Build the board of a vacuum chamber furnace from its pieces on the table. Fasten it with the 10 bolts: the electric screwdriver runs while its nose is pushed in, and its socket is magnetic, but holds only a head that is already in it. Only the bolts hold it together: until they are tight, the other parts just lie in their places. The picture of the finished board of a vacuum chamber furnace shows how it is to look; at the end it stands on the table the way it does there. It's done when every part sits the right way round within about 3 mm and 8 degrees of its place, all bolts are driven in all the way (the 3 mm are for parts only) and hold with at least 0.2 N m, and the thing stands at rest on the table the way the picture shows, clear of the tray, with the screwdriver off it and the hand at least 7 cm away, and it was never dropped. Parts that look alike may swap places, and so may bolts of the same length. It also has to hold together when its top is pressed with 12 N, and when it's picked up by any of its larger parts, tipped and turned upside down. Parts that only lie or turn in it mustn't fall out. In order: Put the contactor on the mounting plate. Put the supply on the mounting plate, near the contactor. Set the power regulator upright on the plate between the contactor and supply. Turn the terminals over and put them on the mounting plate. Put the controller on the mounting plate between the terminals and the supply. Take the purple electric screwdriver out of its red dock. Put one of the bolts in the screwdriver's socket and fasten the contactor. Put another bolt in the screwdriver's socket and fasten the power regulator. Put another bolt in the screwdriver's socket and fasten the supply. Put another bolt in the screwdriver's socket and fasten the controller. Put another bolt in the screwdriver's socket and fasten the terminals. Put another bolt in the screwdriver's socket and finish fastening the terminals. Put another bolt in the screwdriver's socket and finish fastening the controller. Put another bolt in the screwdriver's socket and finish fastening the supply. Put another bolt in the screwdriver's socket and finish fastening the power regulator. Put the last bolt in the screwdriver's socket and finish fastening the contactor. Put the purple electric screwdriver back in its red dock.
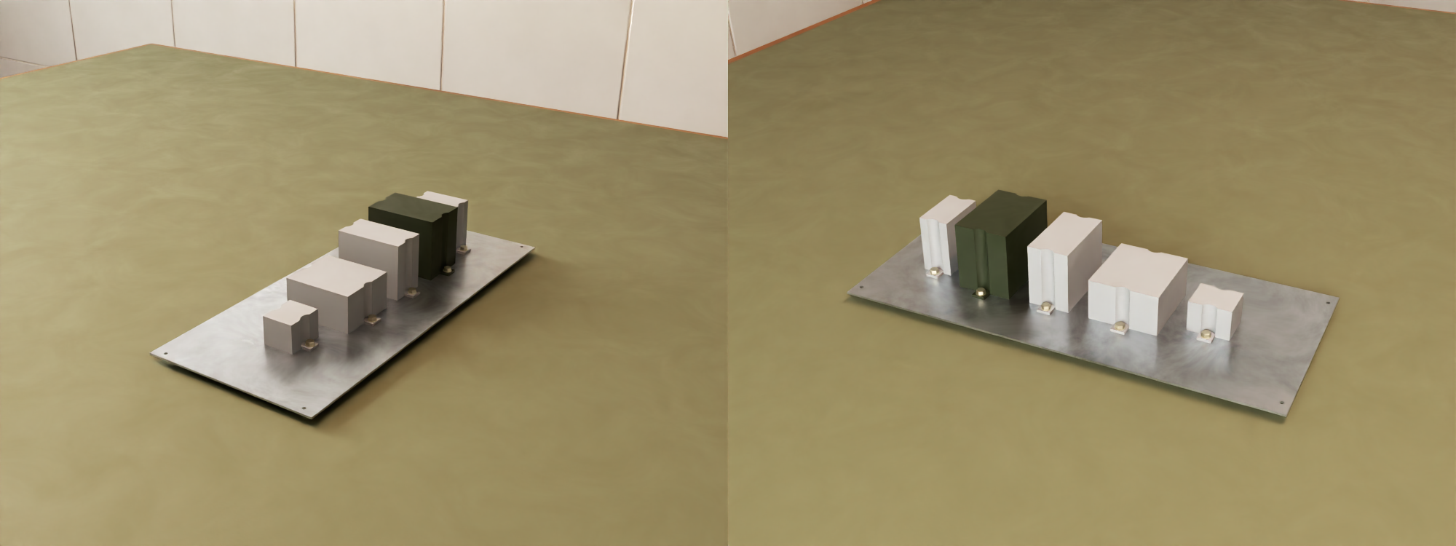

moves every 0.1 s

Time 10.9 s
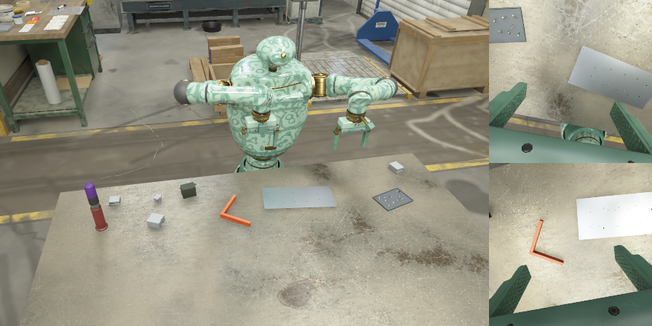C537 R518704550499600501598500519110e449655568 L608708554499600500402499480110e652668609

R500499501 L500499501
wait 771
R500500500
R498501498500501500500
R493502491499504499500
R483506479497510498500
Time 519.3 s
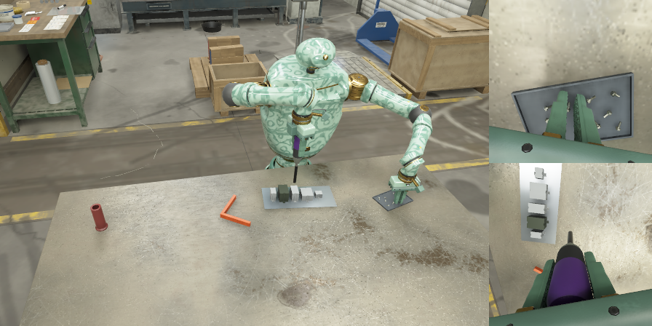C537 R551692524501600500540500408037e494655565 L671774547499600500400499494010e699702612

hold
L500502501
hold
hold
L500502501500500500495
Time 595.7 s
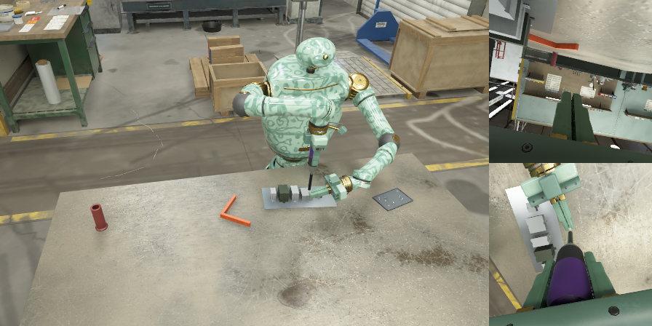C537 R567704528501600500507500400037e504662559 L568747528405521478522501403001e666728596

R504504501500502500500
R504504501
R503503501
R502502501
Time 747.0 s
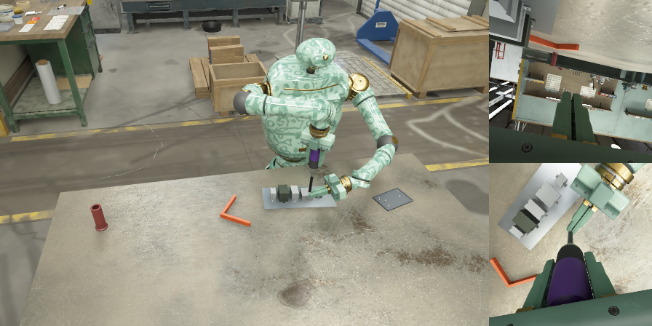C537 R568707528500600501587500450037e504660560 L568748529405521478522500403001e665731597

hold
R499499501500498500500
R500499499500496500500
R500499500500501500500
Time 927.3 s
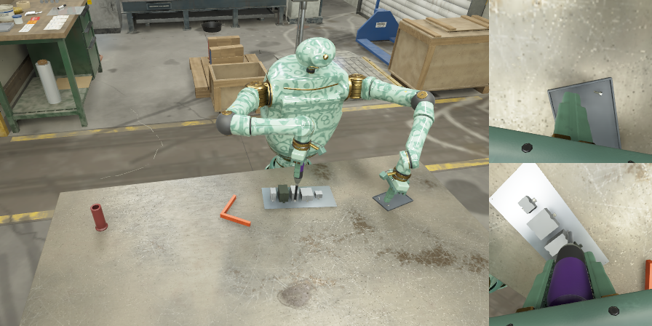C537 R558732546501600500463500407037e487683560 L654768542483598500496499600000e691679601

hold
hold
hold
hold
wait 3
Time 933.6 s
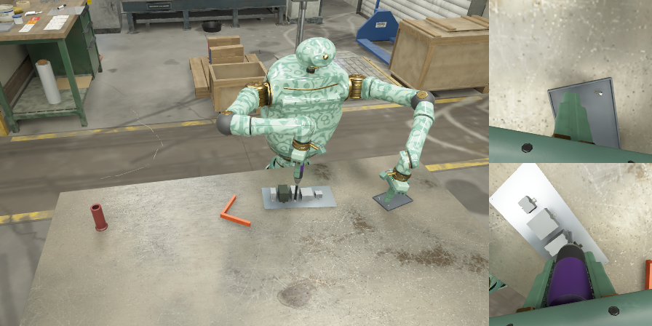C537 R558732546501600500463500407037e487683560 L654768542483598500496499600000e691679601

hold
hold
hold
hold
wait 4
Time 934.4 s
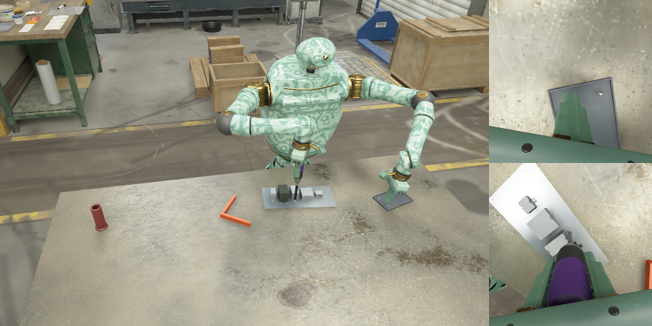C537 R558732546501600500463500407037e487683560 L654768542483598500496499600000e691679601

hold
hold
hold
hold
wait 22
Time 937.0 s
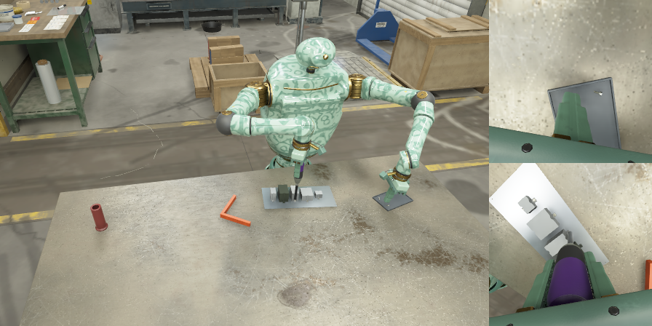C537 R558732546501600500463500407037e487683560 L654768542483598500496499600000e691679601

hold
hold
hold
hold
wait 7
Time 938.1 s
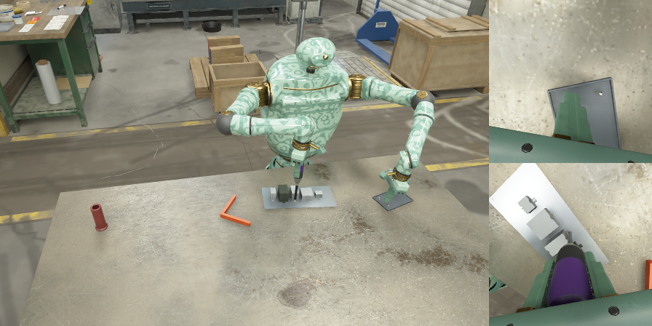C537 R558732546501600500463500407037e487683560 L654768542483598500496499600000e691679601

hold
R500499502 L500501500
R500499503 L500503499500501500500
R500500504 L500505499
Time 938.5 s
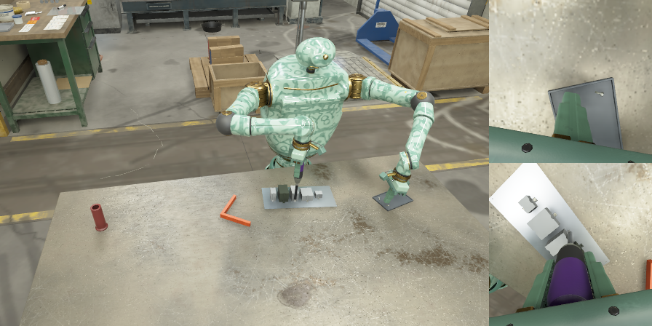C537 R558732546501600500463500407037e487683560 L654769541483598501496499600000e691680601

R500500504 L500505500500501500500
R501501503 L500505501
R501501503 L501505502499501500500
L500505502
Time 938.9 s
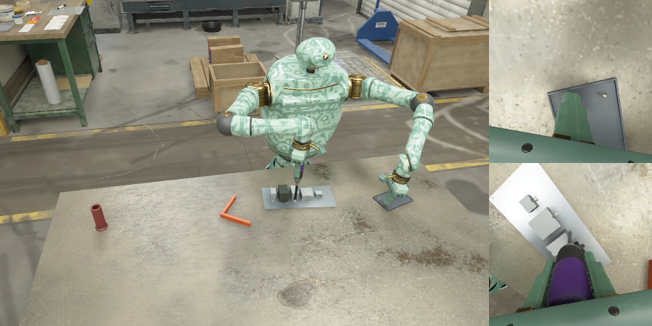C537 R559733547501600499463500407037e488683560 L654771541483598500498499600000e691681600

R500500502 L500505501
R499501502 L500503501
R499502502 L502502500
R500500501 L504500500
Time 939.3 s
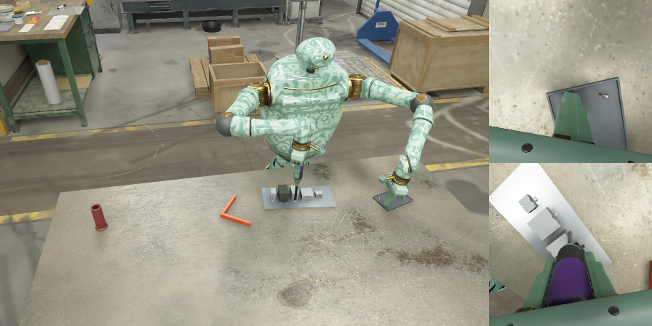C537 R558734547502600499463500407037e487684560 L655773541483598500498499600000e691683600

R500499500 L506500500
L507500501
R500499500 L506500501
R500499499 L505500501
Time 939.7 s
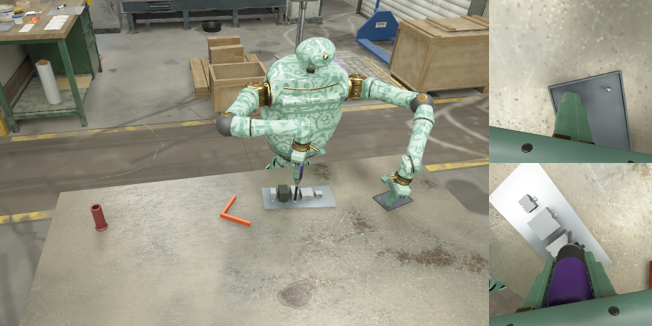C537 R558735547501600500463500407037e487684560 L657773541483598500498499600000e691683601

R500499500 L503498501
R500499502 L501496502500500499514
R499498503 L500494502500500496509
R499498502 L499494501500500494500e497496497
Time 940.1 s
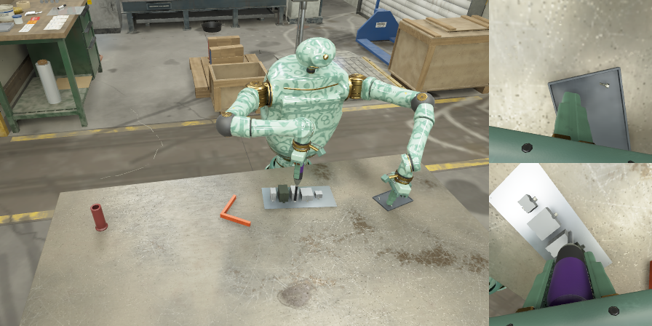C537 R558735547502600499463500407037e487684560 L658771542486599500498499600000e691681601

L498494500500500494500
L498494500500500494500e497498496
L498494500500500494500
L498494501501500493500
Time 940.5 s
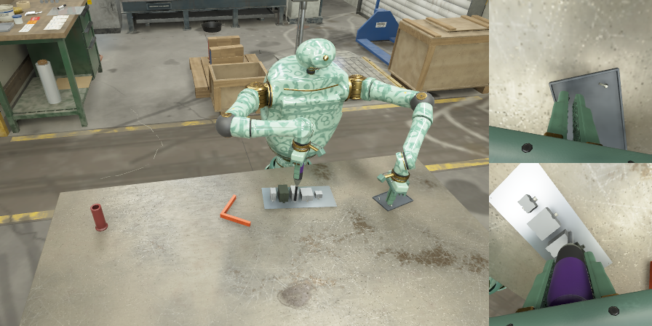C537 R558735547502600499463500407037e487685560 L657770542495600501498499600008e690680600

L498494501501500493500
L499496501500500496500
hold
hold
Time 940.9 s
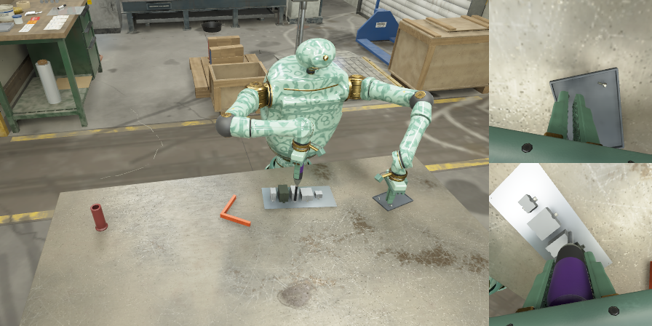C537 R558735547502600499463500407037e487685560 L657768542500600501498499600008e688678598

hold
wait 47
L500499500500501500500
R499500501 L500501500500505500500
R499501501 L500504500500508500500
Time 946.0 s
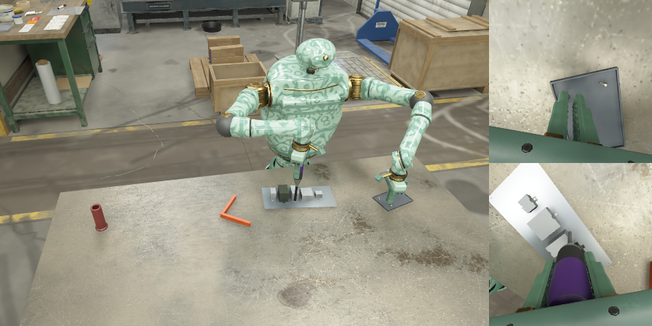C537 R558735547502600499463500407037e487685560 L657769541500600501501499600008e688678598

R499501501 L501505501500510499500
R499501501 L501505501500511499500
R499502501 L501505501500511500500
R499503501 L501505501500508500500
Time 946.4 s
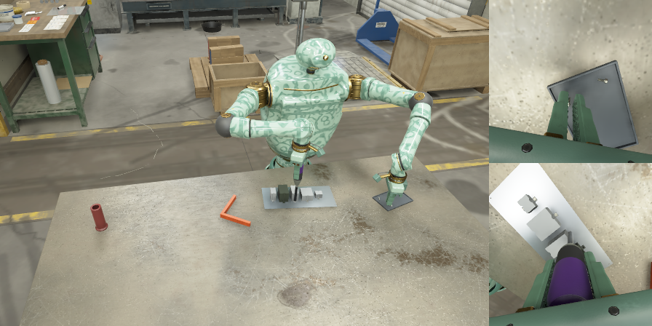C537 R558736547502600499463500407037e487685560 L657771542501600501516499599008e688679598

R499503501 L501505501500506500500
R499503501 L500505501500504500500e502508501
L500505501
L500504501
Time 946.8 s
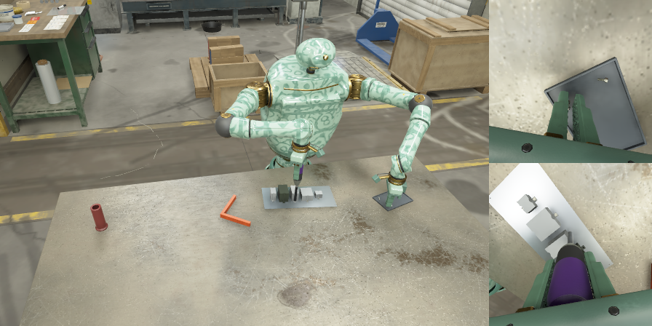C537 R558736547502600499463500407037e487686560 L657773542501600501522499598008e688682598

R499502500 L500503500
L500502500
R499503500
hold
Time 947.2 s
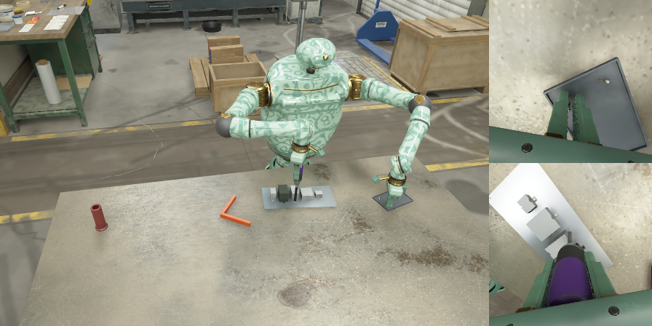C537 R558736547502600500463501407037e487686560 L657774542501600501522499598008e688683598

hold
R500502500
hold
R500502500
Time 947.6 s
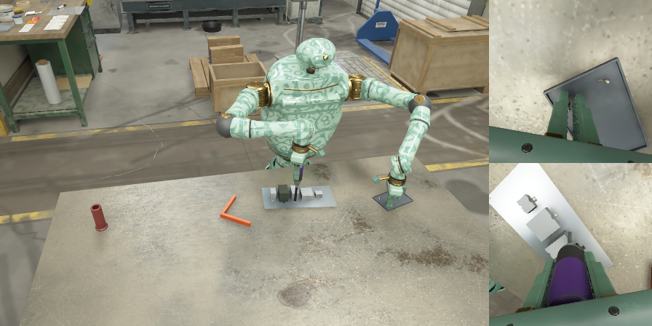C537 R558736547502600500463500407037e487686560 L657774542501600501522499598008e688683598

hold
hold
hold
hold
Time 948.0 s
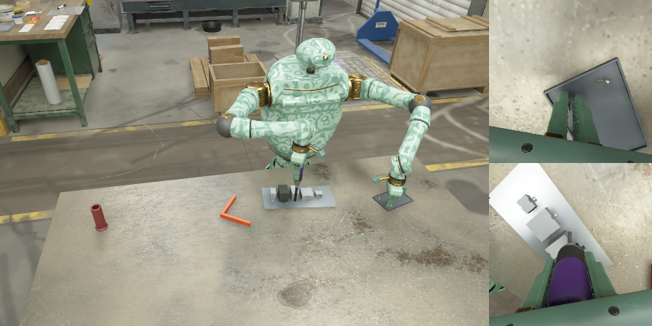C537 R558736547502600500463500407037e487686560 L657774542501600501522499598008e688683598

hold
R500503500
hold
hold
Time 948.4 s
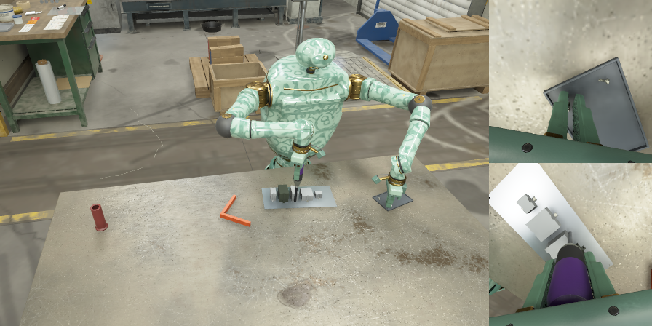C537 R558737547502600500463500407037e487686560 L657774542501600501522499598008e688683598

hold
hold
R499503501
hold
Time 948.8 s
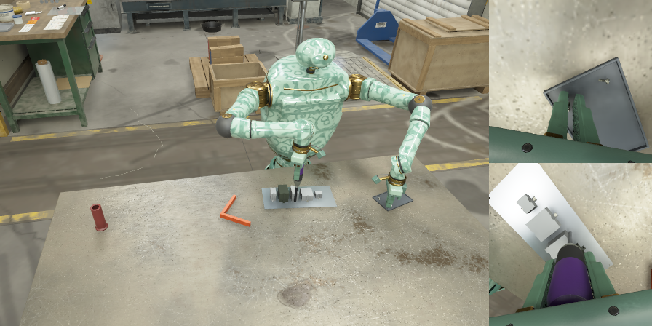C537 R558737547502600500463500407037e487686560 L657774542501600501522499598008e688683598

hold
hold
hold
hold
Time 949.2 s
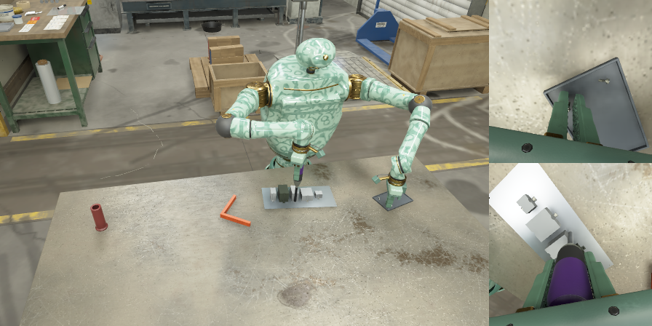C537 R558737547502600499463500407037e487686560 L657774542501600501522499598008e688683598

R499502500
hold
hold
hold
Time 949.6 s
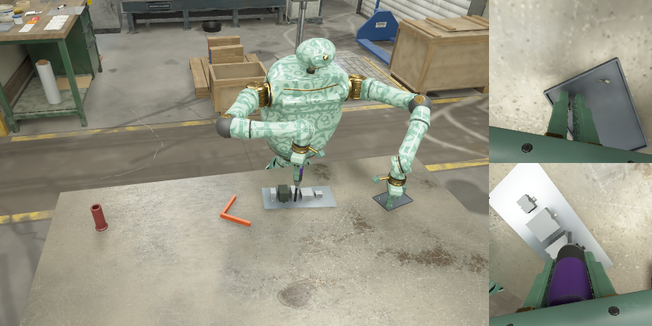C537 R558737547502600500463500407037e487686560 L657774542501600501522499598008e688683598

hold
hold
hold
hold
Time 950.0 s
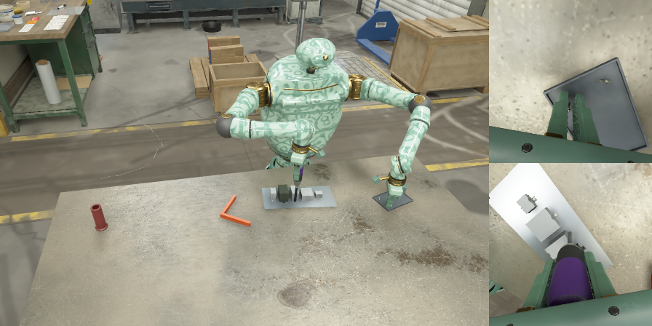C537 R558737547502600500463500407037e487686560 L657774542501600501522499598008e688683598

hold
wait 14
R499499501 L500500500500500500503
R498491501500498501500 L500500500500500500503
R498486501500497501500 L500500500499500500503
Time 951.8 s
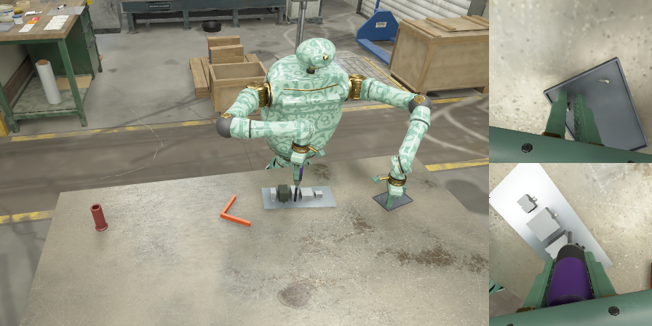C537 R558736547502600500464500407037e487685560 L658774542500600501522499598010e688683598

L500500500499500500496
R500495501500499500500
hold
hold
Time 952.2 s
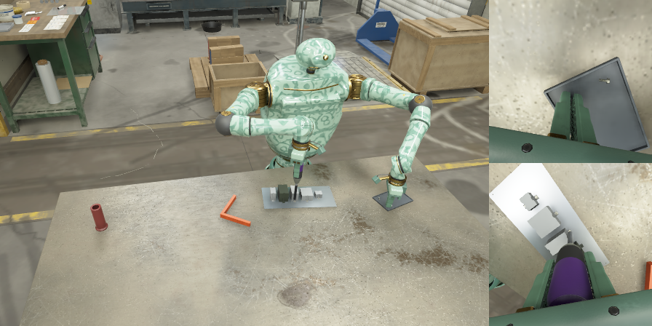C537 R558733547502600499466500406037e487683560 L658774542500600501522499598003e688683598

hold
L500500501500500500495
hold
hold
